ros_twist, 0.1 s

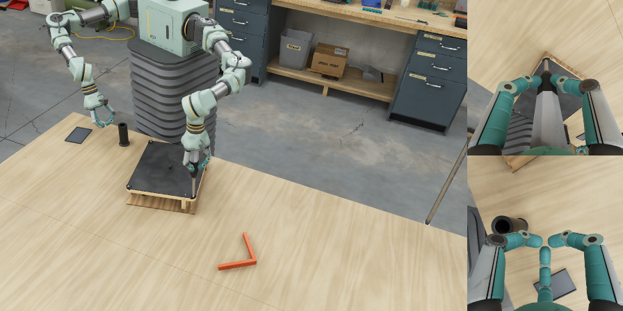R 473 36 119, 1 43 -90, 86 -47 -22, 10, tips 0 -13 133, 11 7 133, -11 6 133. L 510 585 236, 0 2 -100, 100 6 1, 21, tips 0 18 145, 11 -8 146, -20 -13 146. Base. Camera 1358 1321 1162, -65 -45 -61, -61 79 8

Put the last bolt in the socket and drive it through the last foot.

right_twist: {linear: {x: 0.000, y: 0.000, z: 0.000}, angular: {x: 0.00, y: 0.00, z: 0.00}}
right_gripper: {position: 0.010}
right_thumb: {thumb_x: 0.000, thumb_y: 0.000, thumb_z: 0.000}
right_index: {index_x: 0.000, index_y: 0.000, index_z: 0.000}
right_middle: {middle_x: 0.000, middle_y: 0.000, middle_z: 0.000}
left_twist: {linear: {x: -0.002, y: 0.006, z: -0.009}, angular: {x: 0.00, y: 0.00, z: 0.00}}
left_gripper: {position: 0.007}
left_thumb: {thumb_x: 0.000, thumb_y: 0.000, thumb_z: 0.000}
left_index: {index_x: 0.000, index_y: 0.000, index_z: 0.000}
left_middle: {middle_x: 0.000, middle_y: 0.000, middle_z: 0.000}
cmd_vel: {linear: {x: 0.000, y: 0.000}, angular: {z: 0.00}}
